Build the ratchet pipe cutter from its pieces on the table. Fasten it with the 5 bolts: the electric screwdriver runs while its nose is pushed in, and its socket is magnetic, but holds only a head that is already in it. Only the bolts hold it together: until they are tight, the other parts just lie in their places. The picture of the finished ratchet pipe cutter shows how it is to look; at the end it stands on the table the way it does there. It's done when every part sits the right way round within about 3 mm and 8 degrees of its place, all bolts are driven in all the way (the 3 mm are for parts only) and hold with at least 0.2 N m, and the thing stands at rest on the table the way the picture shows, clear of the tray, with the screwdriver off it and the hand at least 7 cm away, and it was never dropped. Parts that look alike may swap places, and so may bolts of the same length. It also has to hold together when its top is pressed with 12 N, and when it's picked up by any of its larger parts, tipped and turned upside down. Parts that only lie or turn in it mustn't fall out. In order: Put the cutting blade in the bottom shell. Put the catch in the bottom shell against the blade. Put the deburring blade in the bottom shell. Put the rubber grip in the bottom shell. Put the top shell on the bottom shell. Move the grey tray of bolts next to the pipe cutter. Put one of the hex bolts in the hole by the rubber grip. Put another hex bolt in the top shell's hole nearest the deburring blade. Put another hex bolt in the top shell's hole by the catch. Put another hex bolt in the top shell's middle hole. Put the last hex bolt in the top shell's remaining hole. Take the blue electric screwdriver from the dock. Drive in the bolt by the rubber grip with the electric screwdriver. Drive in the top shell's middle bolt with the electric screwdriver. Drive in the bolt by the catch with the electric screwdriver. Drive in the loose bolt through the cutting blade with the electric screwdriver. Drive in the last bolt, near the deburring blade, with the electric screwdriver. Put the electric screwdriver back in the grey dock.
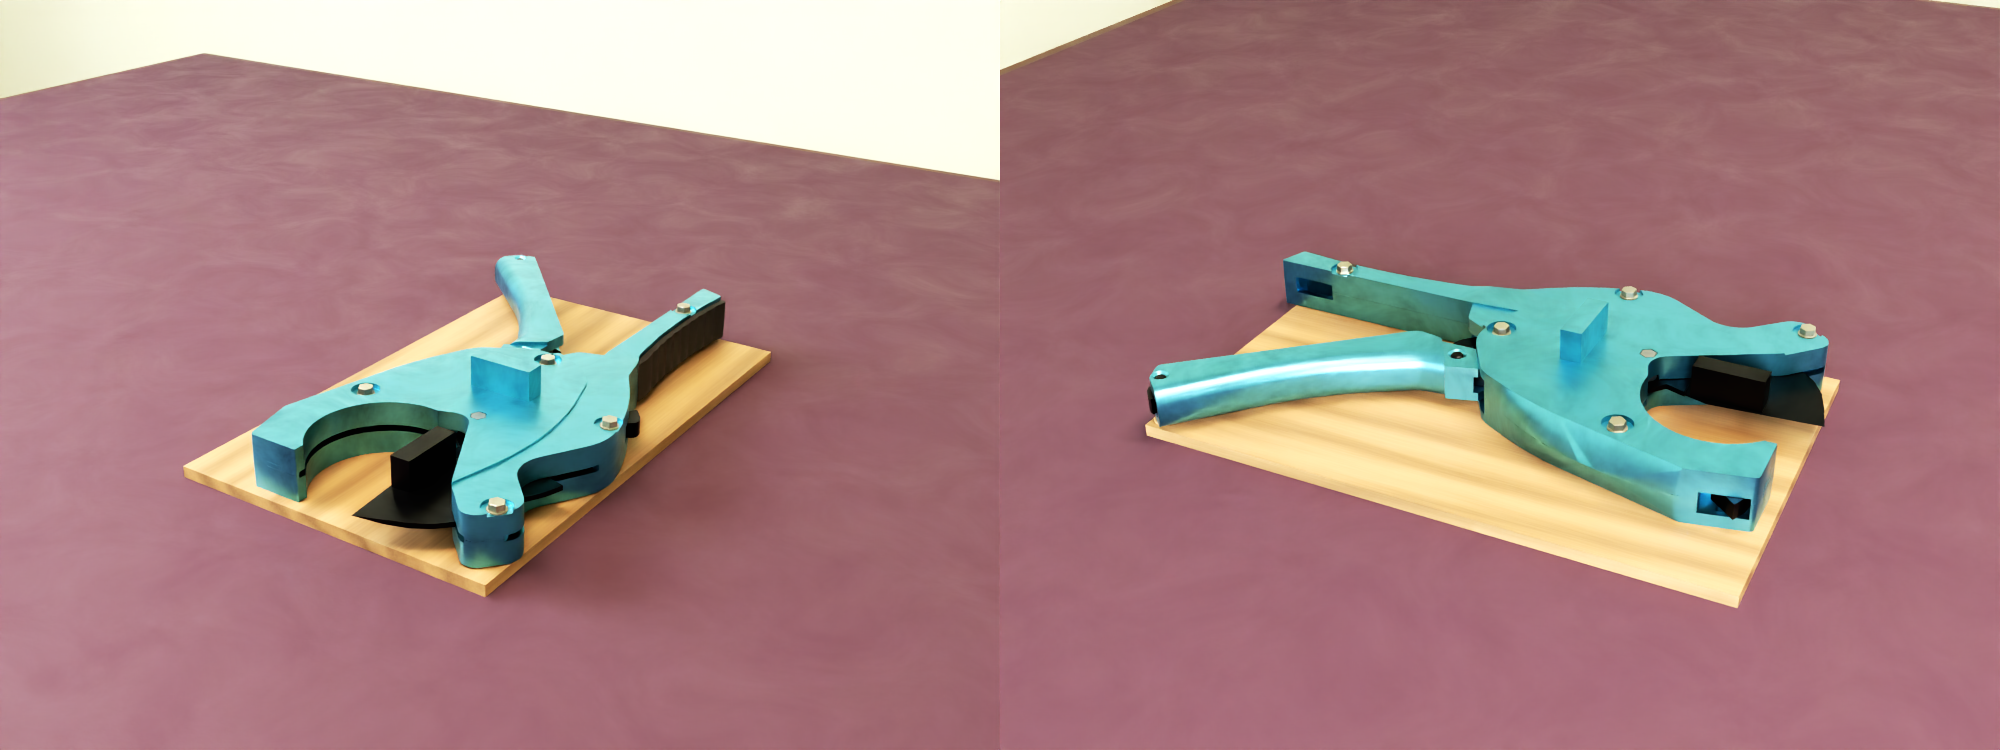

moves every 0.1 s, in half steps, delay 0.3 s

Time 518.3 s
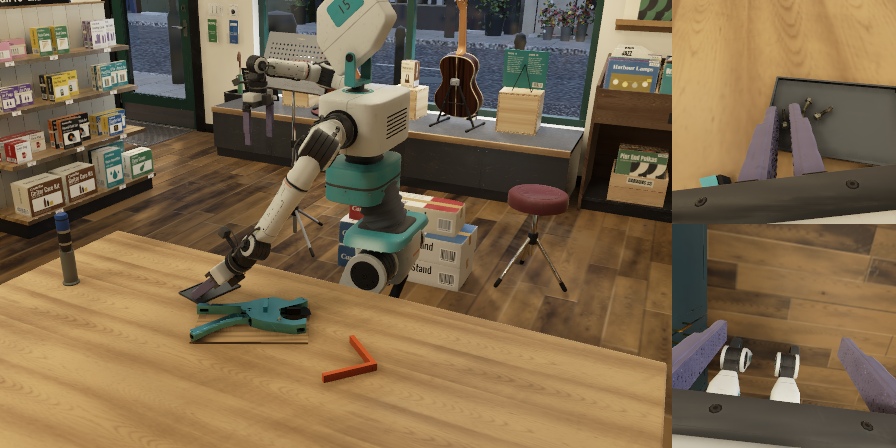C522 R433653824500600500545500589128e493601865 L406716647433568532543500590013e491607630

hold
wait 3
L503504499499500497487
hold
hold
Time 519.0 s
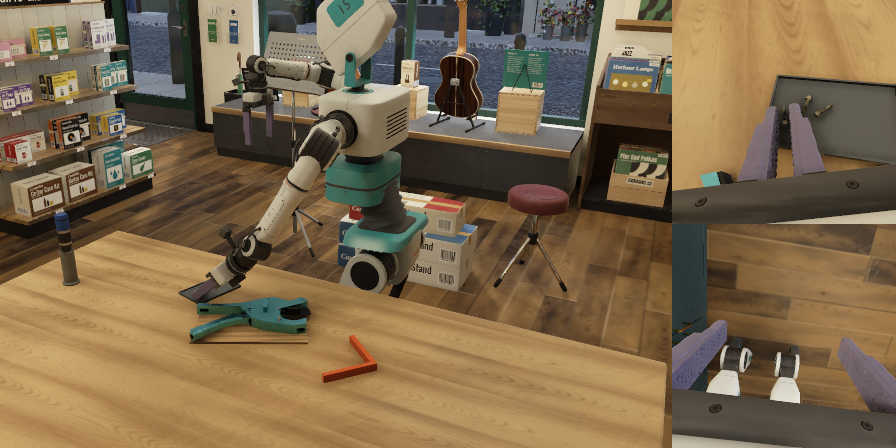C522 R433653824500600500545500589128e493601865 L407716647433567532543500590013e492607630

hold
hold
L501504498500500500500
hold
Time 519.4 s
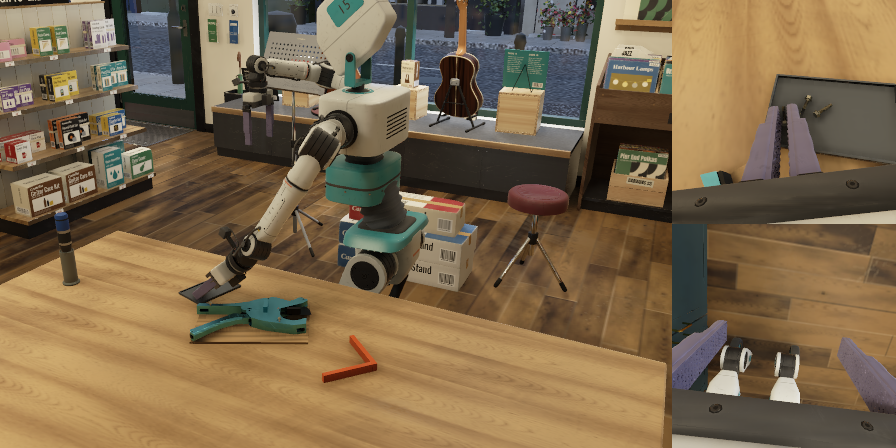C522 R433653824500600500545500589128e493601865 L407716647434568532543500590008e491607630

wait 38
L503502499
hold
L502498501
L504492501
L506484502499498497500
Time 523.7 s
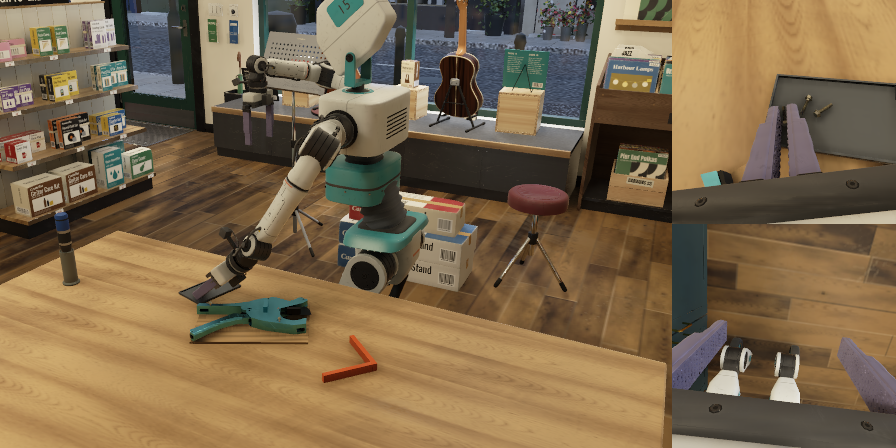C522 R433653824500600500545500589128e493601865 L407716647434568532543500590008e492607630

L513482506497492495500
L524486512495484488500
L536490518493474481500
L547492523493466475500
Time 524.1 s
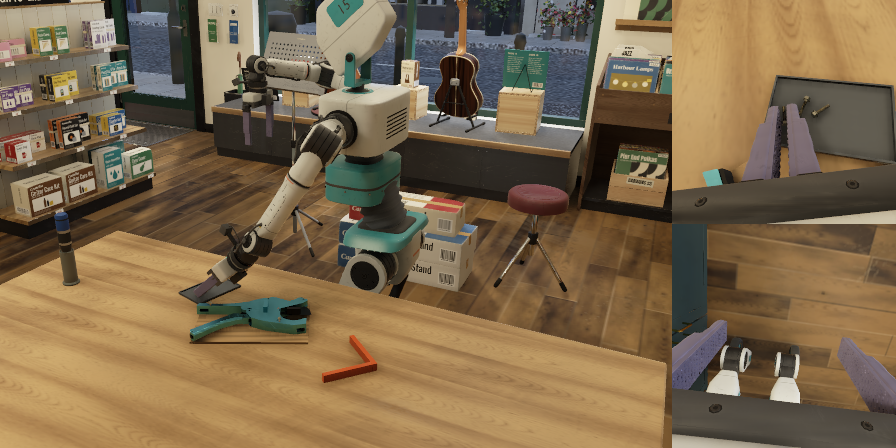C522 R433653824500600500545500589128e493601865 L409714647434569530542500591008e493605630

L555492526495462471500
L560494523496460467500
L557494518496458465500e518502504
L553494511498458466500
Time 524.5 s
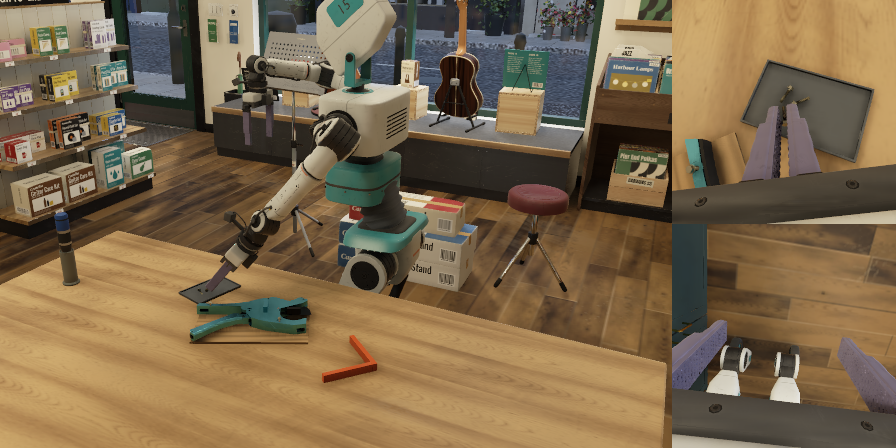C522 R433653824500600500545500589128e493601865 L417712652441580513522500598008e503601631

L548494507503458465500e482492498
L547496503505458466500
L544496499506458466500
L543496497510458468500e477498499
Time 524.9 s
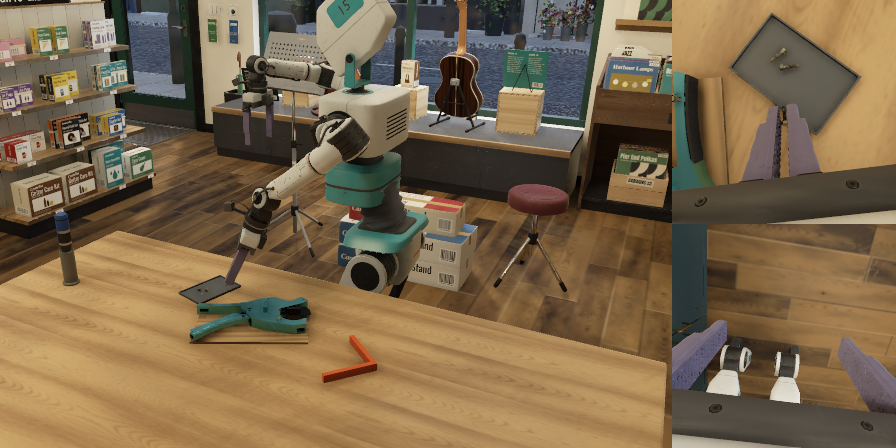C522 R433653824500600500545500589128e493601865 L429710655461592497490500600008e509601632

L542498492512458468500
L540496487516458469500
L536494484518458470500
L533492481519460473500e503508499
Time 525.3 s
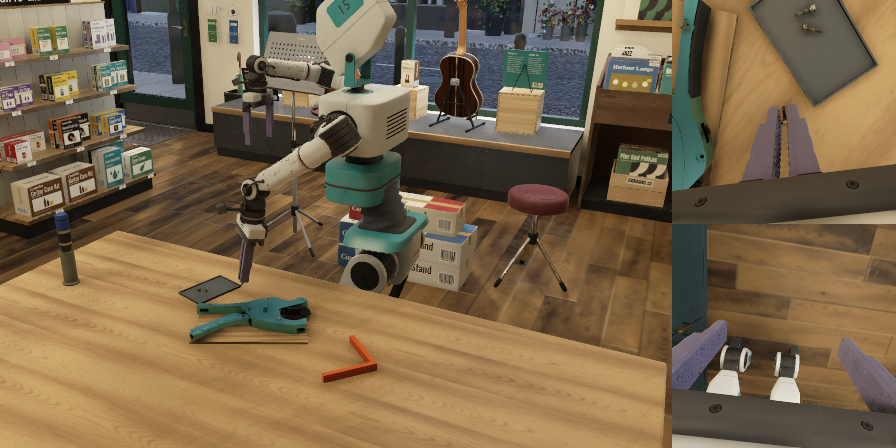C522 R433653824500600500545500589128e493601865 L439709655487599495459500591008e504599632

L533494475523460474500
L531496470524458476500
L529496467526458479500
L527496462527458481500
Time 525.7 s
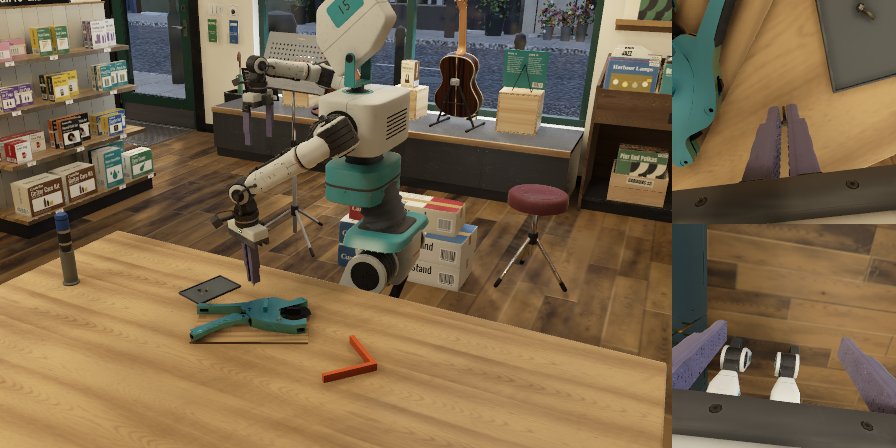C522 R433653824500600500545500589128e493601865 L447707651509599508433500574008e503600632

L525494455527458481500
L521494454528460484500
L518496455526464490500
L515498461521468492500
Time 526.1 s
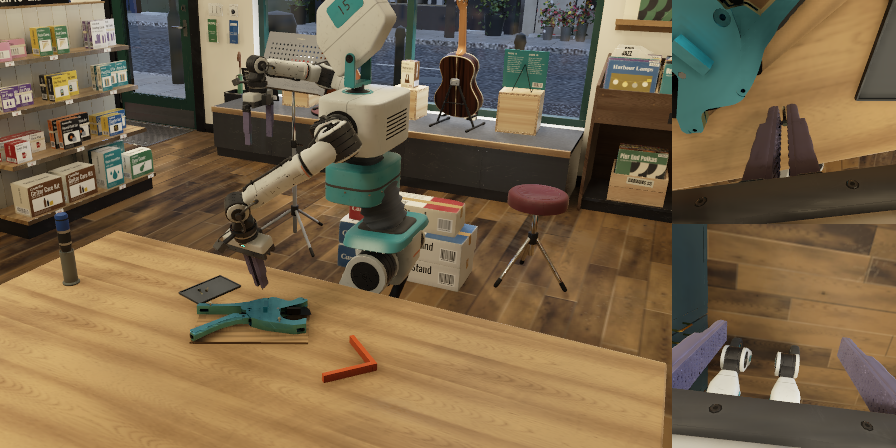C522 R433653824500600500545500589128e493601865 L453706643517593533413499549008e504603631

L512502470514478494500
L506506481509488497500
L503506490504494499500
L501506496
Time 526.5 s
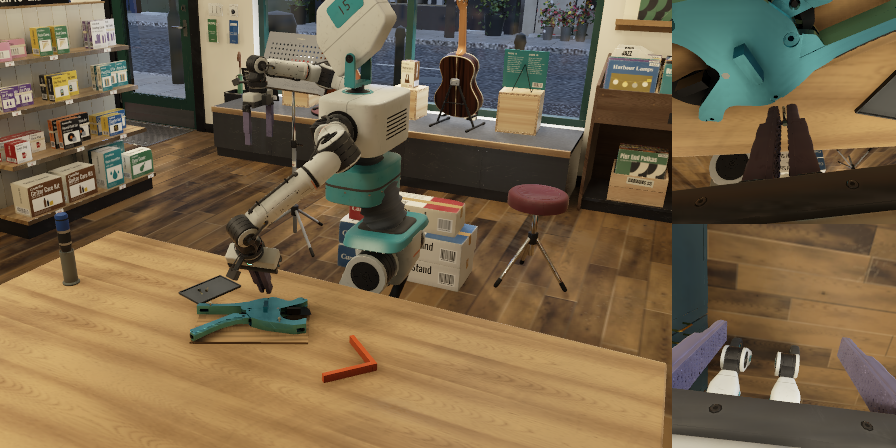C522 R433653824500600500545500589128e493601865 L457705634513584553403499524008e504608630

hold
hold
hold
hold
